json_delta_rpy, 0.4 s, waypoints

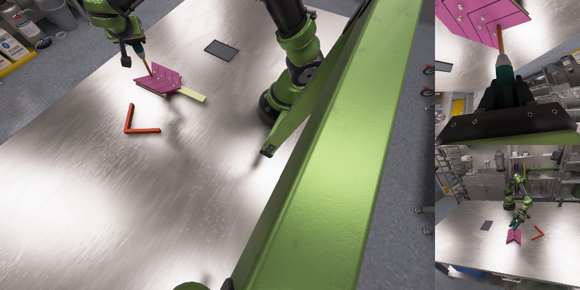R 543 126 933, 50 -50 -70, 71 71 0, 36. Camera 11 450 1282, 21 -34 -92, -85 -52 0

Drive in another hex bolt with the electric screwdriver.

{"arm": {"position": {"x": -0.4, "y": 0.5, "z": -4.5}, "rotation": {"roll": 0.3, "pitch": 0.0, "yaw": 0.1}, "grip": 0.02}}
